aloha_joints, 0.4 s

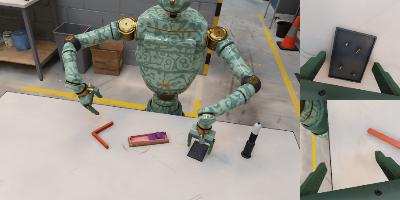R joints 61 70 -67 99 141 -106 -36, 379 -334 865, -34 41 -85, 94 13 -31, 98. L joints 72 40 -84 90 98 -94 61, 505 217 787, 0 0 -100, -31 -95 0, 94. Torso joints 298. Base. Camera 1409 75 1739, -79 -10 -61, -16 99 5
[1.260, 0.691, -1.472, 1.569, 1.707, -1.646, 1.069, 0.85, 1.058, 1.217, -1.166, 1.722, 2.453, -1.844, -0.633, 0.89, 0.298, 0.000, 0.000, 0.000]

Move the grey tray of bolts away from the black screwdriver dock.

[1.235, 0.682, -1.470, 1.544, 1.682, -1.615, 1.044, 0.85, 1.058, 1.217, -1.166, 1.721, 2.453, -1.844, -0.633, 0.89, 0.298, 0.000, 0.000, 0.000]
